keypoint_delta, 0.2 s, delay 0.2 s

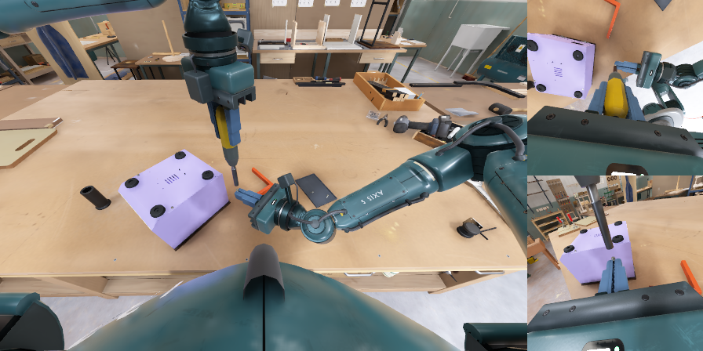R -59 365 283, -81 20 55, 56 0 83, 2. L -69 187 289, 0 100 0, 77 0 -64, 29. Base. Head 0 46. Camera 546, 0 72 69, 100 0 0

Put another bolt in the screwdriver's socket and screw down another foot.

R500500500503499504498499496 L501509499477500519522499482 B500500500 E500499
